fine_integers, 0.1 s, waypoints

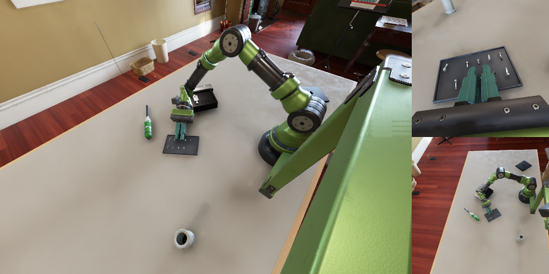R 360 230 21, -49 75 -44, 84 55 0, 11. Camera 28 444 537, 38 -45 -81, -76 -65 0
35970,23049,2084,-9859,-18320,-6195,1093

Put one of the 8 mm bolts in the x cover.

35879,23022,2063,-9851,-18364,-6169,0
